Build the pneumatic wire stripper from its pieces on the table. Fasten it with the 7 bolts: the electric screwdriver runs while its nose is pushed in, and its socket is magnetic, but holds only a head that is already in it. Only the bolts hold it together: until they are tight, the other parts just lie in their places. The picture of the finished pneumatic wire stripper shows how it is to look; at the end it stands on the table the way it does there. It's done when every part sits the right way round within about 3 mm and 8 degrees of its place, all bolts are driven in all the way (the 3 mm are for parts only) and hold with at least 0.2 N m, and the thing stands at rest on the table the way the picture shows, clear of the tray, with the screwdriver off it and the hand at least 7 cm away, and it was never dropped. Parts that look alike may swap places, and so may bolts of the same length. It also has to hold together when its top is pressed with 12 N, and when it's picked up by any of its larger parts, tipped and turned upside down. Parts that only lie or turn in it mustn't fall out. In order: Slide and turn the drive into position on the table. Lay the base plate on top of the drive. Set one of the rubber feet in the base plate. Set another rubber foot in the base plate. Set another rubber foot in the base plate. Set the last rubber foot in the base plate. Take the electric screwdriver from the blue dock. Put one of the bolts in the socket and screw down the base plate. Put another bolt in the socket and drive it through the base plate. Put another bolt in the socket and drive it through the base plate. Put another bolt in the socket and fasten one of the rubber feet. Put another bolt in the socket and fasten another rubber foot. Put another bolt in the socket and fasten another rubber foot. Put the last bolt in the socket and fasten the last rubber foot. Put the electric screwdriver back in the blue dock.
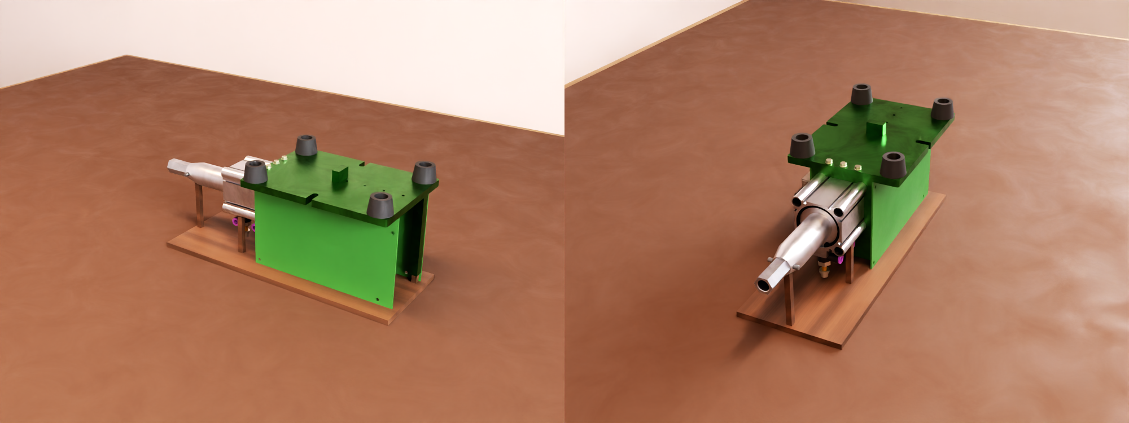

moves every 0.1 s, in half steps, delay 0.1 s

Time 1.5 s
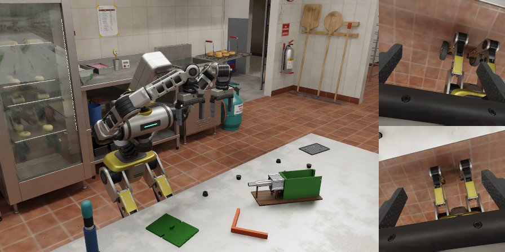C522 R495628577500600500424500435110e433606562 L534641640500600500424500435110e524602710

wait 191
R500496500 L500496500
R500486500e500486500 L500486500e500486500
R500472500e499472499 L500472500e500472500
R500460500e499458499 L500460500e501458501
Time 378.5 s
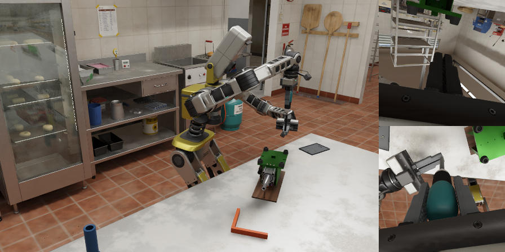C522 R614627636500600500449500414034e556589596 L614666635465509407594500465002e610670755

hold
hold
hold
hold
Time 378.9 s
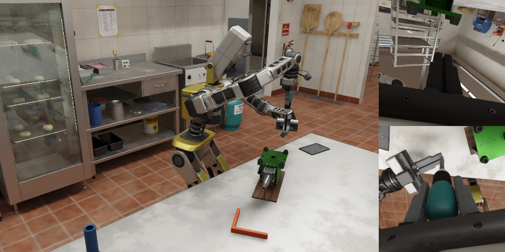C522 R614627636500600500449500414034e559594595 L614666635465509407594500465002e610670755

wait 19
R500500500
R500492500e495490504
R501484497
R504480494e493482510
R507484495
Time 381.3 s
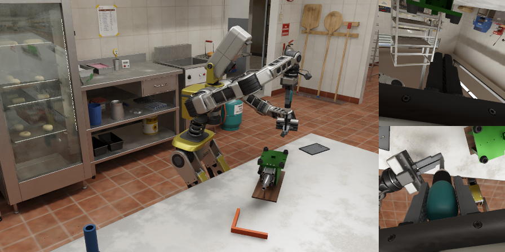C522 R614625636500600500449500414034e558592596 L614665635465508407594500465002e610670754

hold
R500496500 L500502500
hold
hold
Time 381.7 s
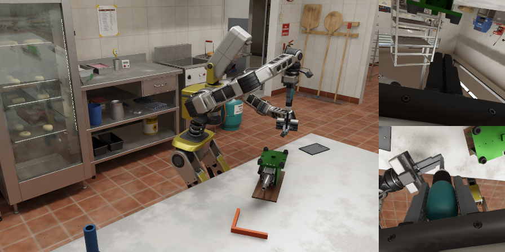C522 R615624635500600500449500414034e558591597 L614666635465508407594500465002e610670754

hold
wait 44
R498502501
R496508502
R495512504
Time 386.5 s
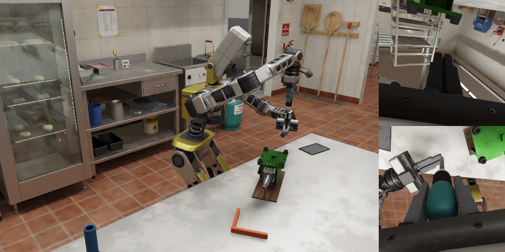C522 R615624635500600500449500414034e558591597 L614666635465508407594500465002e610671754

R495512504
R497510503
R498512501
R500516500
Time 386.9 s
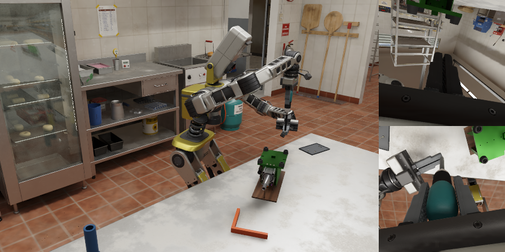C522 R614627636500600500449500414034e558592596 L614666635465508407594500465002e610671754

R499518498
L500494500
R500508500
hold
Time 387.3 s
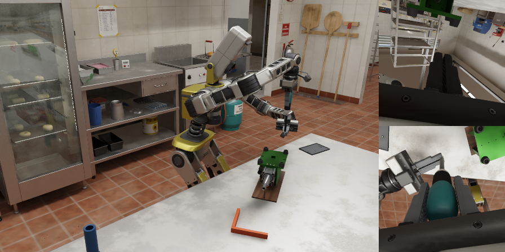C522 R614628636500600500449501414034e558593595 L614667635465509407594500465002e610670754

hold
hold
R500506500
R501500502
R501496502
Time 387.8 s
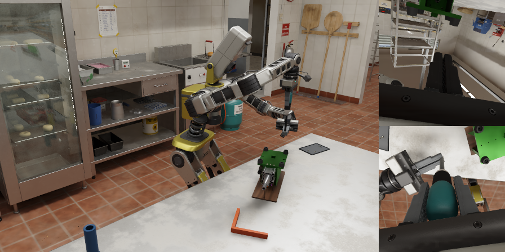C522 R614628636500600500449500414034e558593595 L614666635465509407594500465002e610670754

hold
hold
R500504500
hold
Re517534495
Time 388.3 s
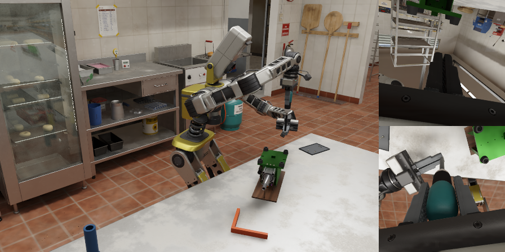C522 R614627636500600500449500414034e558592596 L614666635465509407594500465002e610670754

hold
hold
hold
hold
hold
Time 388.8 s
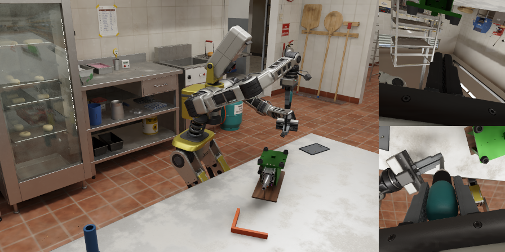C522 R614627636500600500449500414034e560596595 L614666635465509407594500465002e610670754

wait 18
R500502500
R502494499
R502486499e494484507 L500498500500500500500
R503480497 L500500500502500499500
R505480496e493478510 L501502502505500498500
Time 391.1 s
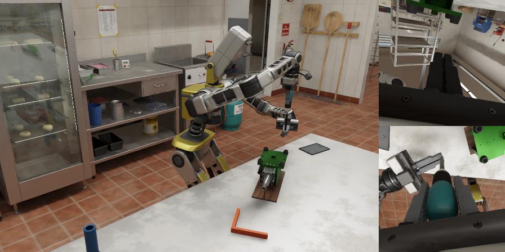C522 R614625636500600500449500414034e560595596 L614665635465509407594500465002e610670754

R503488497 L501502502514500496500
L501502502517500495500
L501502502515500495500
L500502500511500495500
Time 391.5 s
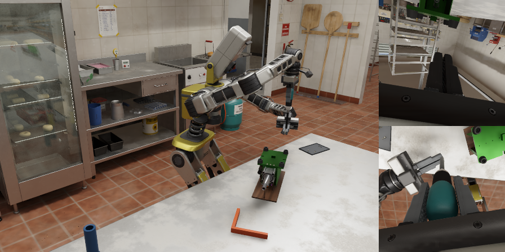C522 R615623635500600500449500414034e559592597 L614666635465518408594500465002e613666755

L500500500505500498500
hold
hold
hold
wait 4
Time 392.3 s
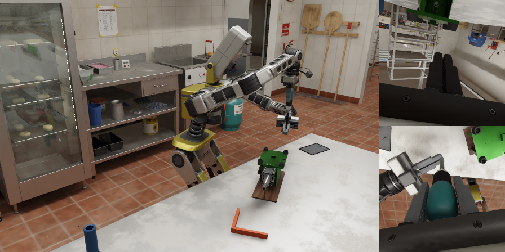C522 R615623635500600500449500414034e559592597 L614666635466522409594500465002e615663755

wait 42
R500502500
R498508501
R496512500
R496512500
R498512501
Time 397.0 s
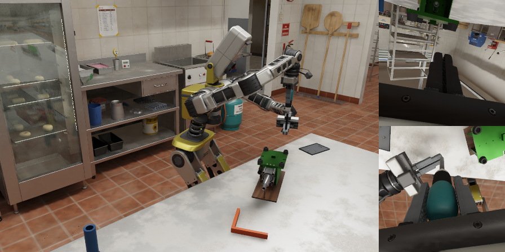C522 R615625635500600500449500414034e559593596 L614666635466522409594500465002e615663755

R499512503
R498514501
R500514500 L500494500
hold
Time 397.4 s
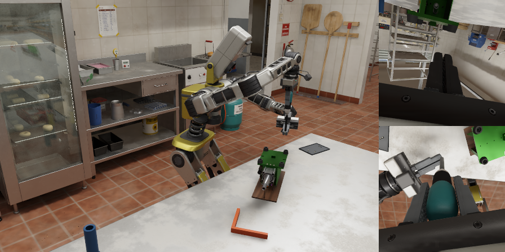C522 R614627635500600500449500414034e558594595 L614666635465523409594500465002e615663755

hold
R499508503
R501508502
R502506504
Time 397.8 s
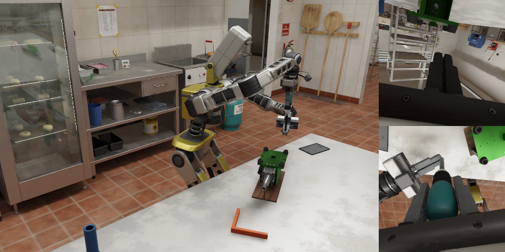C522 R614628635500600500449500414034e559594595 L614666636466523409594500465002e615663755

R502504504
R502498504
R501496502
hold
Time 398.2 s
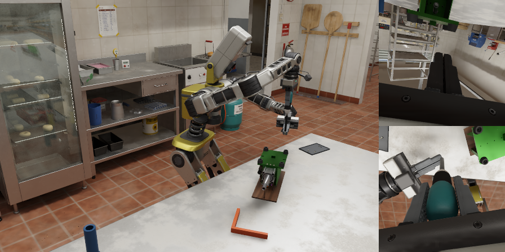C522 R614627636500600499449499414034e559594595 L614666636466522409594500465000e615663755

R499500503
hold
hold
Re514530496
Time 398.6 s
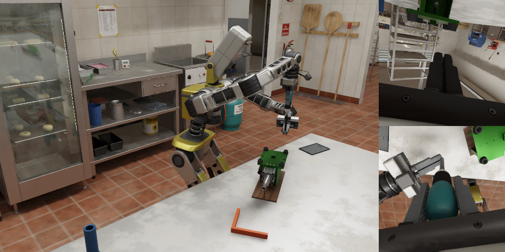C522 R614627636500600499449499414034e559594596 L614666635466522409594500465002e615663755

R501502502
hold
hold
hold
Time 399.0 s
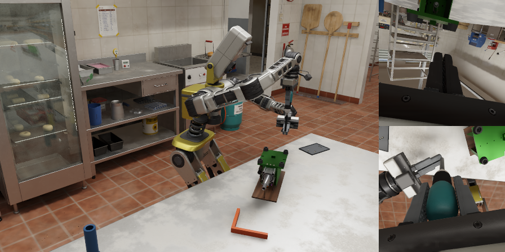C522 R614627636500600499449499414034e561597595 L614666636466522409594500465002e615663755

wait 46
R500498500e495492498 L499500498500500500516
hold
R500498500
hold
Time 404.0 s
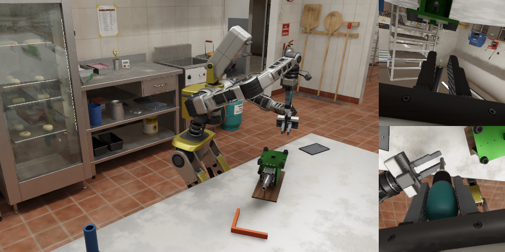C522 R614627636500600500449500414034e560596595 L614665635466522409594500465018e615663755

L501500502
L502498510
L507496521
L517494538505500498500
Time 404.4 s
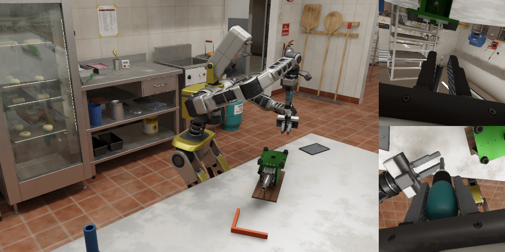C522 R614627636500600500449500414034e560596595 L614665637466522409594500465018e615663755

R498498496e493490499 L527494556513500494500
R495498485e484482489 L542502567526500491500
R490498472e476478480 L557516569542500486496
R485500452e465476470 L573534566555500480500
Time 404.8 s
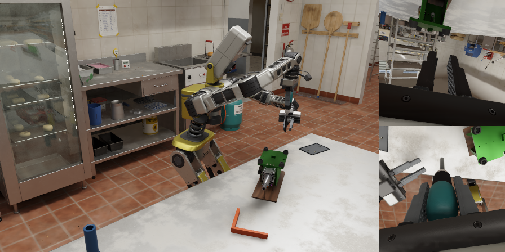C522 R614627634500600500449500414034e559595594 L621665649467537413594500465018e614656763

R482502438 L586550563565500478496
R478502431e463498455 L595556557568498477496
R477504427 L597562551568498475497
R476502425 L595568548569498474500
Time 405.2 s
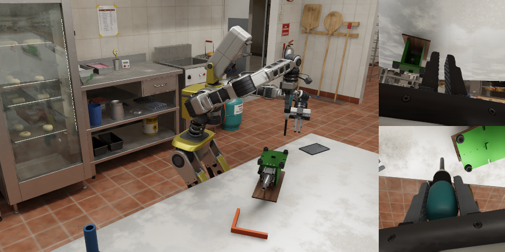C522 R610628620500600500449500414034e551592586 L640676662477576440594501466009e620647760

R476502425 L588570542569498474500
R475502424 L571568537564498476500
R477502423e457498466 L553560531557498480500
R478504425e455490472 L532544523543500483500
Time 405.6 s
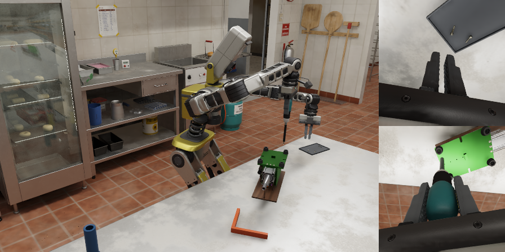C522 R605629604500600500449500414034e543595576 L657690671493598482595501468009e627644746

R478504425 L516528512527500488500
R478506425 L506516504513500494500
R479508426
R480510435
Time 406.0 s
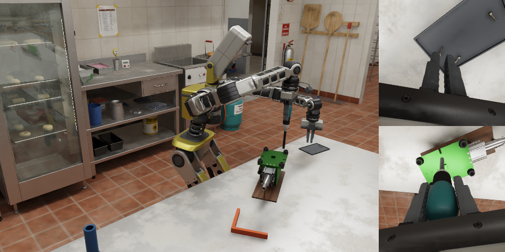C522 R600630588500600500449500414034e534595570 L661695673499600499595500468009e628643738

R481512443 L498500501
R485514452
R490516463
R494512476e489502494
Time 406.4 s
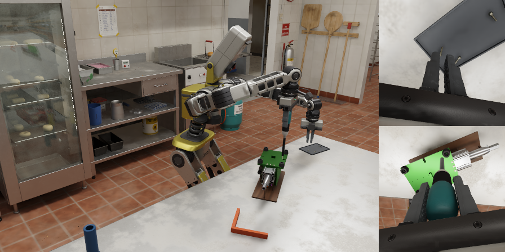C522 R596634576500600500449500414034e528599565 L661695674500600499595500468009e628643739

R497508488
R498502495
hold
hold
